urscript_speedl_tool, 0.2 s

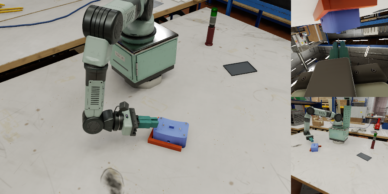R 32 718 699, 96 23 18, -18 0 98, 6. Camera 816, 0 65 76, 100 0 0

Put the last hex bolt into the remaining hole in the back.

speedl(in_tool([0.037, -0.002, 0.004, 0.00, 0.00, 0.00]), a=5)
rq_move(246)
